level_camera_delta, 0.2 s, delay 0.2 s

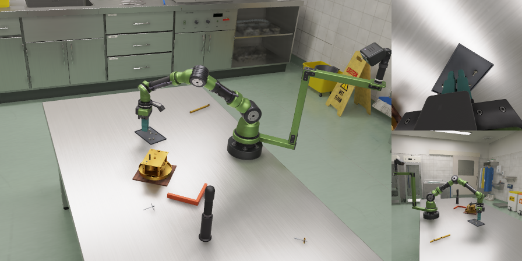R -186 1035 1809, 0 100 0, 16 0 99, 8. Camera 1079, 3 50 87, 100 -7 0

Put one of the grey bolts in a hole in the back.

R498495517511499505497
